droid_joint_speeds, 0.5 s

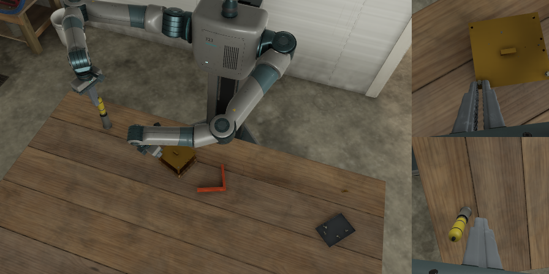R joints 111 82 -107 121 -86 92 -35, 444 -480 278, 0 0 -100, 95 -30 0, 0. L joints 72 -13 -89 62 88 -97 55, 499 -176 98, -31 12 -94, 36 93 0, 8. Torso joints 746. Base. Camera 1239 275 1468, -54 -16 -82, -32 95 2

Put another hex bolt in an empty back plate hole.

[0.00, 0.00, 0.00, 0.00, 0.00, 0.00, 0.00, 1.00, -0.03, -0.14, 0.01, -0.37, 0.08, -0.12, -0.22, 1.00, 0.000, 0.000, 0.000, 0.000]
